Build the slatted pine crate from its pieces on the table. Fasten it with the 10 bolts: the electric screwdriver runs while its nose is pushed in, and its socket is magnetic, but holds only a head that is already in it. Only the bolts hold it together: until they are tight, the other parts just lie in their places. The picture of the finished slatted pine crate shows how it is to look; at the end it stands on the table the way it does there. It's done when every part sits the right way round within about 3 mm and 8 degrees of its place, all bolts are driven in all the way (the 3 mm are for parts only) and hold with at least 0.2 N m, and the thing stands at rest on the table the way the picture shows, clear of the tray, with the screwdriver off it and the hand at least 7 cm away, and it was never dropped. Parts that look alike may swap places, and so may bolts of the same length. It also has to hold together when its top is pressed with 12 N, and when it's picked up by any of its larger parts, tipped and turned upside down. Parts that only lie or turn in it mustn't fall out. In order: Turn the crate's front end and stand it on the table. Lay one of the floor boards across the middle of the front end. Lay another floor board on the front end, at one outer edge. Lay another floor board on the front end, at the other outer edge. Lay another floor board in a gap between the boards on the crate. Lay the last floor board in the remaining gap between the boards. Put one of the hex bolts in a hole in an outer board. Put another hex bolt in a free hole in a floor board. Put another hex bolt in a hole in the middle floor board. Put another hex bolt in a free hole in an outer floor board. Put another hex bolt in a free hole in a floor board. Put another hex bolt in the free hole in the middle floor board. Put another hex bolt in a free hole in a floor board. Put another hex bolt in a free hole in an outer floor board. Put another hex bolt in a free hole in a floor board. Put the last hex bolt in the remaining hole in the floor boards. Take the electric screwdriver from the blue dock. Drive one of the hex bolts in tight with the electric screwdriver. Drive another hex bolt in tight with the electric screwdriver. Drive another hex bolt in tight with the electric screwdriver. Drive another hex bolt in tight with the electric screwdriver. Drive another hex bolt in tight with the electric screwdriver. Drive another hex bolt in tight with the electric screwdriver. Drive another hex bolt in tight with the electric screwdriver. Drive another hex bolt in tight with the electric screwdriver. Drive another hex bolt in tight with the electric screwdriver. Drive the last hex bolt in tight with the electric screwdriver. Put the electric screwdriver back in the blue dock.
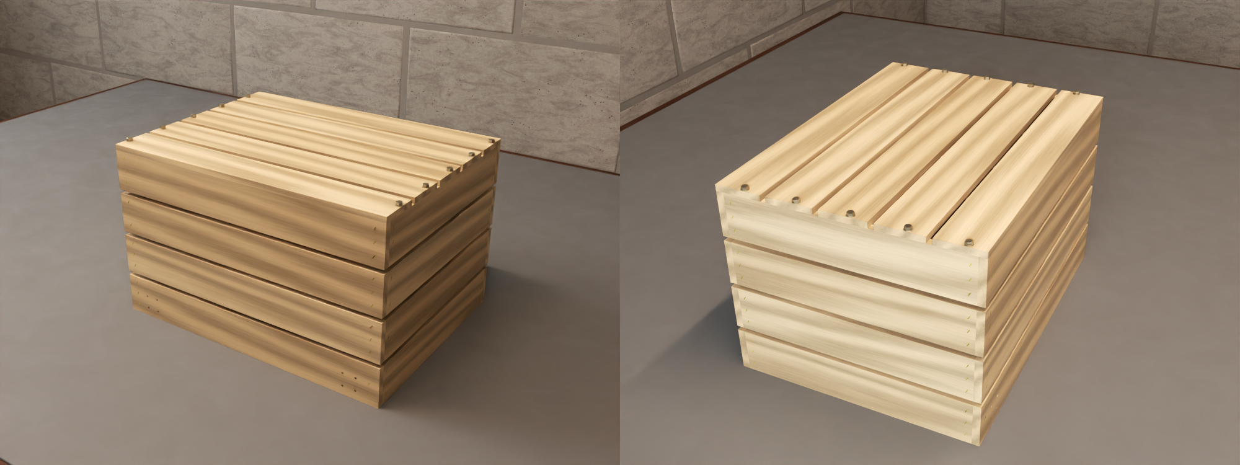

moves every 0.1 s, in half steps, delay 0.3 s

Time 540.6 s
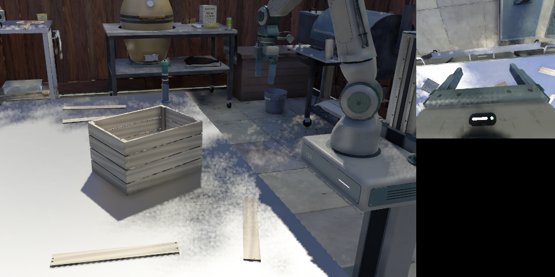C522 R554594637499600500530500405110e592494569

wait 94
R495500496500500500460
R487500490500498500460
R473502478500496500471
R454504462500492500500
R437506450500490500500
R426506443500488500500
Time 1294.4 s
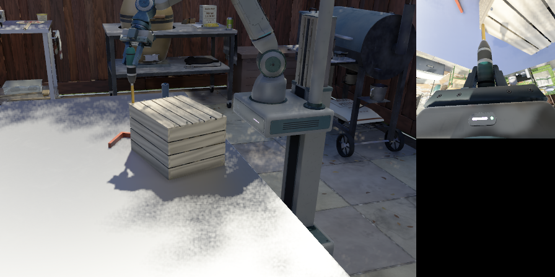C522 R429580625480582446594500465034e520502681

Re490506523
hold
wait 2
R500510497
R499506498
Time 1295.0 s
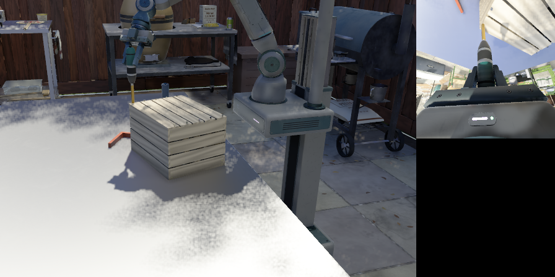C522 R429580625480582446594500465034e519503683

R499502498
R499498498
R500498500
R500498500
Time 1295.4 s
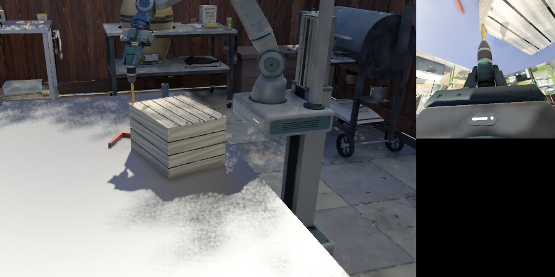C522 R429580625480582446594500465034e519503683

R500498500
R499496498
R500494500
R500492500
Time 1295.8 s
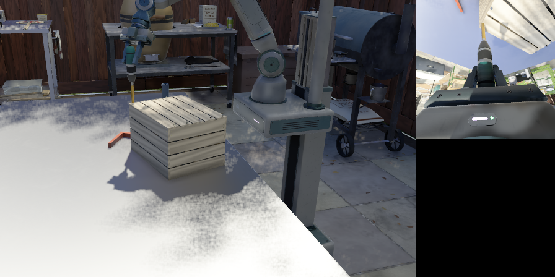C522 R429579625480582446594500465034e519503683

R501490502
R500490500
R501494502
R501494502
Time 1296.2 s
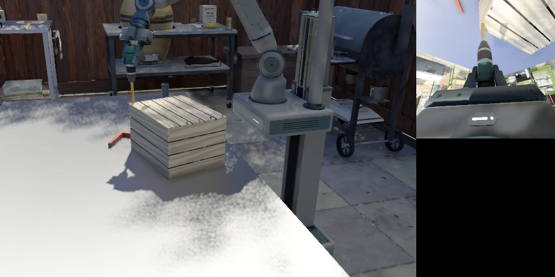C522 R429579625480582446594500465034e519503683

R501492502
R500488500
R500486500
R501486502
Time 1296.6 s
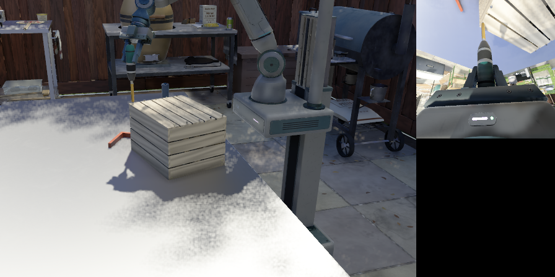C522 R429578625480582446594500465034e520502683

R500486503
R500488503
hold
hold
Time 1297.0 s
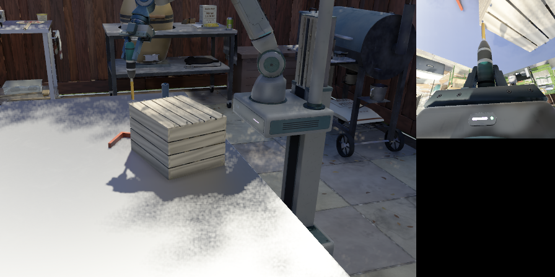C522 R429575625480582446594500465034e520502683

R500498500
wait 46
R504492499
R508482497502502499500
R522480486505504496500
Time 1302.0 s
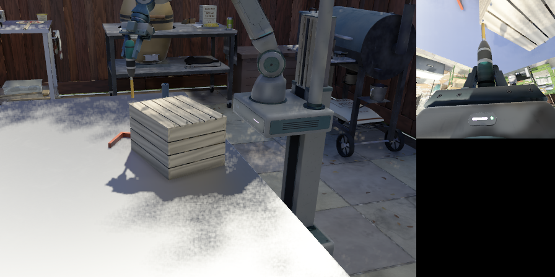C522 R429574625480582446594500465034e521502683

R539482472508508491500
R560482457513512485500
R576480447518516481500
R586482447521520481500
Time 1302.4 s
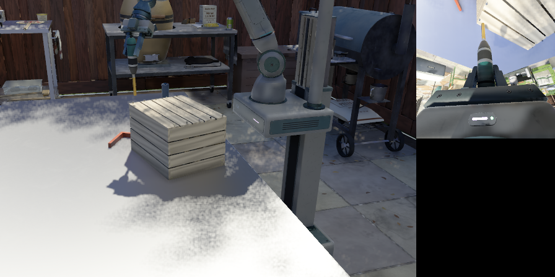C522 R432571623481583448593498463034e523501682

R591488451522522486500
R593492457522526489500
R592492460524530492500
R595492463522532496500
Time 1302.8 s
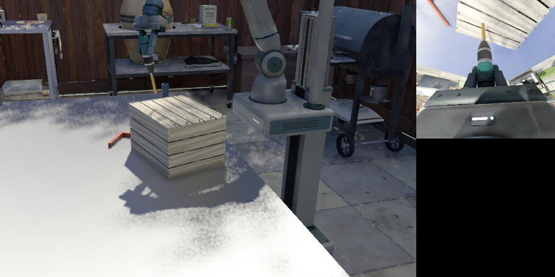C522 R448568612487592462587492451034e531498675

R596490467521534501500
R596490474518538507500
R596490477513542513500
R598490483507544520500
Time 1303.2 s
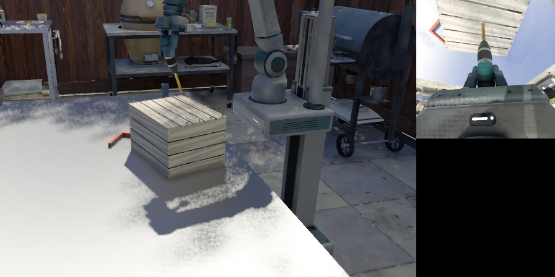C522 R468567603486597481573497432034e541495671

R599492488502546526500
R596496490492546529500
R588502491483544531500
R575508493478536527500
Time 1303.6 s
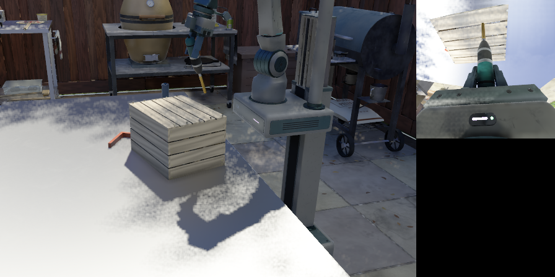C522 R489566598471596496548511413034e553492671

R559516495479528521500
R542518496481520515500
R525518496486514508500
R514516499492508503500
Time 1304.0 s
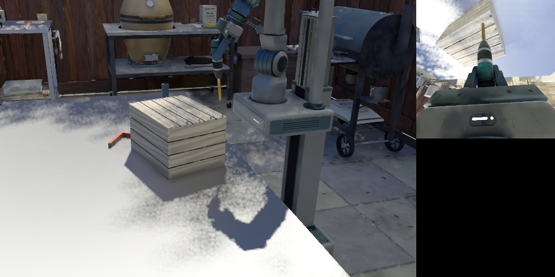C522 R507567596451587497519507402034e564491676

R506514501497502502500
R503510500
R502506499500500500500
hold
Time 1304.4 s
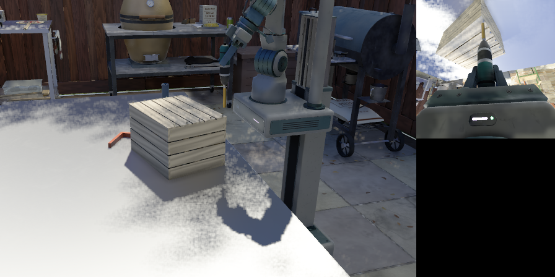C522 R512571595445583495510500400034e566491677

hold
hold
hold
hold
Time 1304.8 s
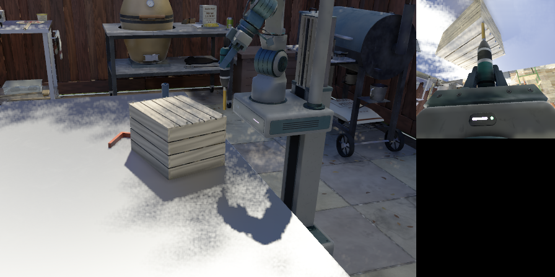C522 R512573595445583495510500400034e565491677

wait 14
R497496500
R496496501
R493496500
R494496499
R497496500
R498498501
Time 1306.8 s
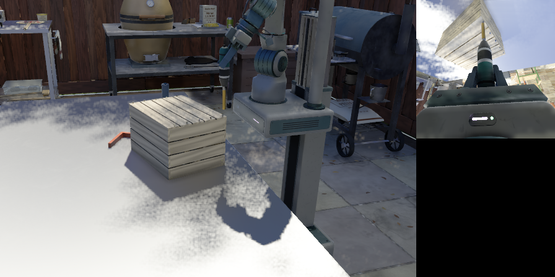C522 R511573595445583495510500400034e565491677

hold
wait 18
R501504502
R501510502498500501500
R501512502
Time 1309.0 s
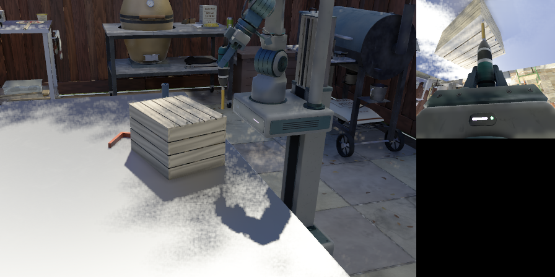C522 R511572595445583495510500400034e565491677

R500510500
R500508500
R500504500
hold
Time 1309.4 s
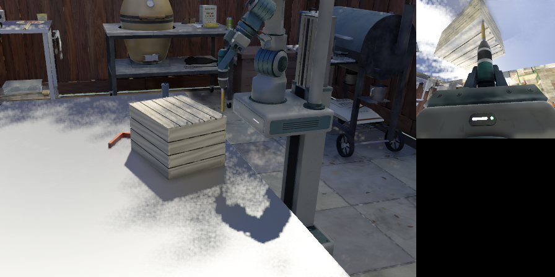C522 R511575595444583494509499400034e565491676

R501500502
hold
hold
hold
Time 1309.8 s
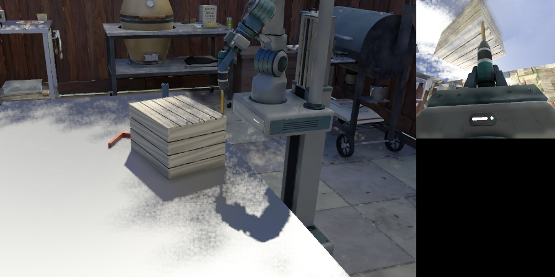C522 R511576595444583494510500400034e564491676

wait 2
R500500500
R500506500
R500510500
R500510500
R501510502
R501512502
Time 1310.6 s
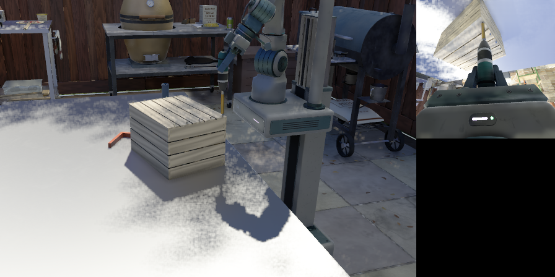C522 R510577595444583494509500400034e564491675

hold
hold
R500506503
R500508503
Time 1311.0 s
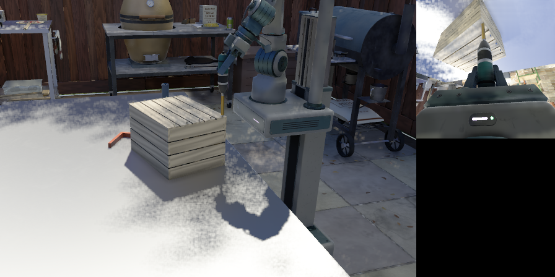C522 R511578595444583494510499400034e563491675

hold
R500508500
hold
R498508501
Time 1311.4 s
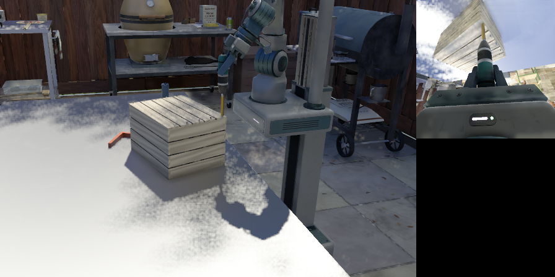C522 R511579595444583494510499400034e563491675

R498508501
hold
R498508501
hold
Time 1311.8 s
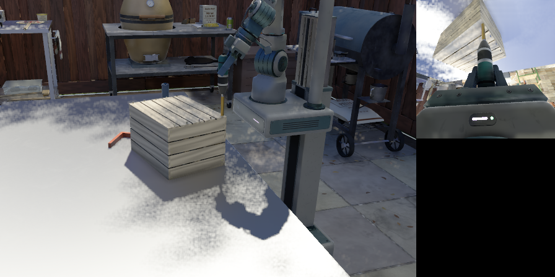C522 R511579595444583494510499400034e563491674

R500510503
hold
hold
hold
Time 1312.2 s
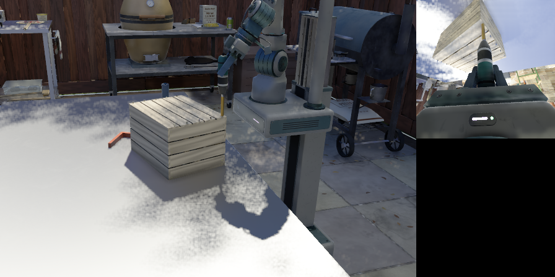C522 R511579595444583494510499400034e563491674

hold
hold
R498510501
hold
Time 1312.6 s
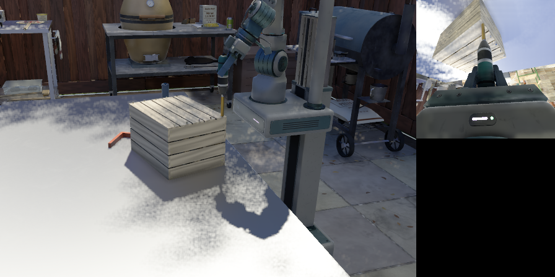C522 R511580595444583494510499400034e563491674

hold
hold
hold
hold
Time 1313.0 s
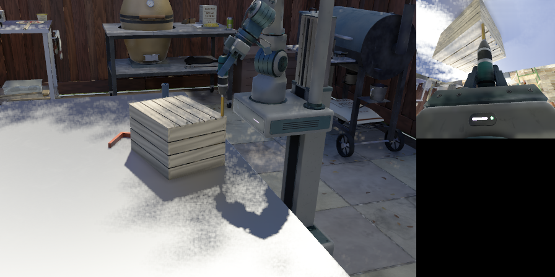C522 R511580595444583494510499400034e563491674

hold
R498510501
hold
hold
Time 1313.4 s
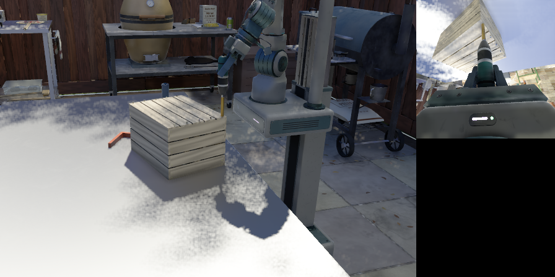C522 R511580595444583494510499400034e563491674

hold
hold
hold
R498510501
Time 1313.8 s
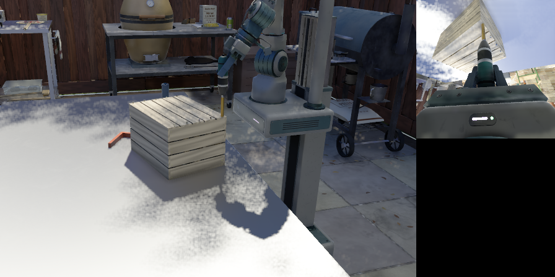C522 R511580595444583494510499400034e563491674

hold
hold
hold
hold
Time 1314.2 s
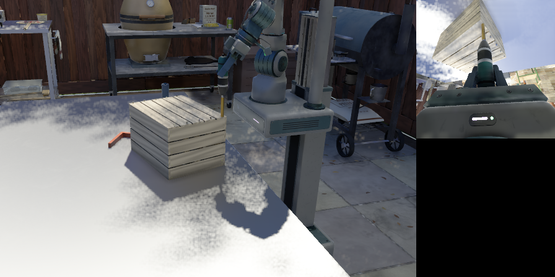C522 R511580595444583494510499400034e563491674

R498510501
hold
hold
hold
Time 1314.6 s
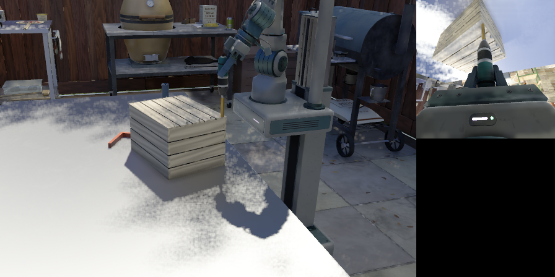C522 R511580595444583494510499400034e563491674

R498510501502504499500
hold
hold
hold
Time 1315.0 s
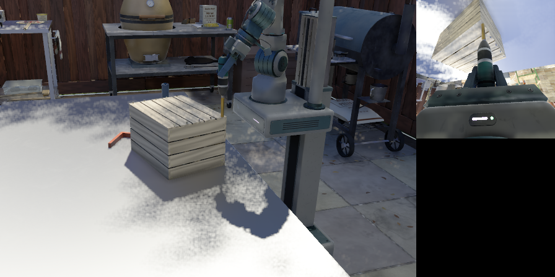C522 R511580595444582494510499401034e563491674

hold
hold
hold
hold
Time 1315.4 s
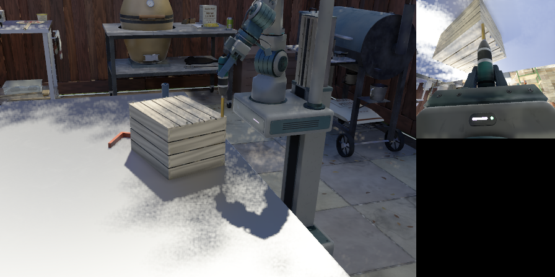C522 R511580595444582494509499400034e562491674

hold
R498506501
R498502501
R500498503
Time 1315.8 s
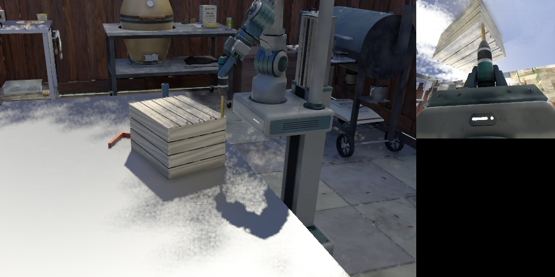C522 R511580595444582494509499400034e562491674

R500496503
R501496502
R500496500
R500494500
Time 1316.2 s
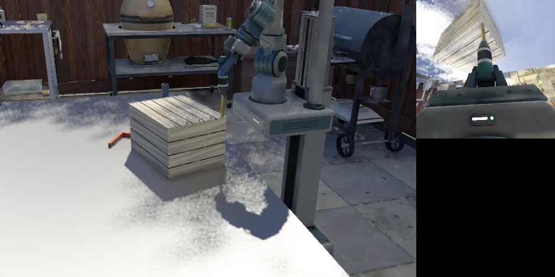C522 R511580595444582494509500400034e563491674

R501492502
R501490502
hold
R501492502
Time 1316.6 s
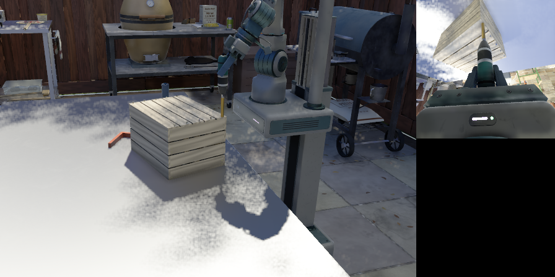C522 R511579595444583495509500400034e563491674

R500494500
R500492500
R501492502
R501490502
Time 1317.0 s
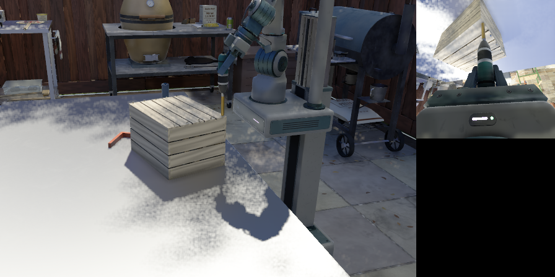C522 R511578595444583495509500400034e563491675

R500488500
R500486500
R500486500
R500488500
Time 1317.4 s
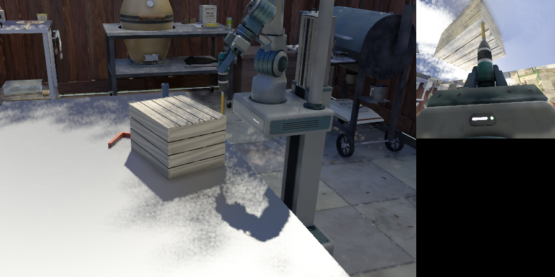C522 R511577595444583495509500400034e564491675

R500492500
hold
hold
hold
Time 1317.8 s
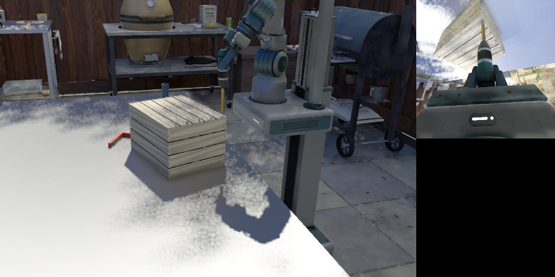C522 R511574595444583495509500400034e564491676

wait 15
R498496497
R490496493
R478498484
R466500475
R461500472
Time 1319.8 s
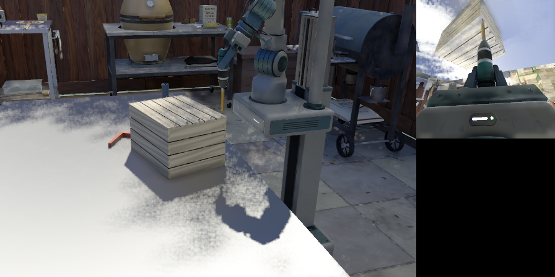C522 R511574595444583495509500400034e564491676

R469502479
R479504486
R490506493
R496506498
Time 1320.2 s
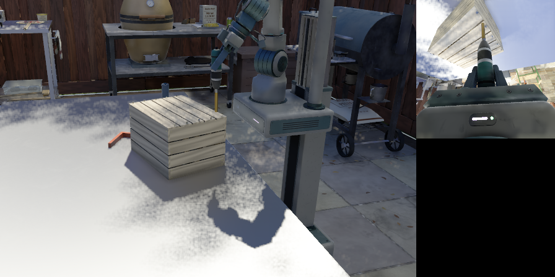C522 R504574590444583495509500400034e559492671

R500504500
hold
hold
hold
